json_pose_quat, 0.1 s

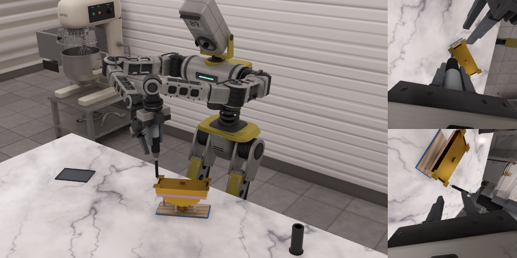R 502 31 232, 34 68 -65, -9 72 69, 42. L 551 107 307, 0 0 -100, -97 26 0, 31. Base. Camera 1643 1178 1031, -71 -58 -41, -63 78 -2
{"right": {"position": [0.502, 0.031, 0.232], "rotation": [0.180, 0.022, 0.909, 0.376], "gripper": 0.042}, "left": {"position": [0.551, 0.107, 0.307], "rotation": [0.000, 0.608, -0.794, 0.002], "gripper": 0.031}, "base": [0.000, 0.000, 0.000]}

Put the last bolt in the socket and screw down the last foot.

{"right": {"position": [0.514, 0.055, 0.221], "rotation": [0.249, -0.061, 0.920, 0.297]}, "left": {"rotation": [0.002, 0.608, -0.794, 0.005], "gripper": 0.021}}
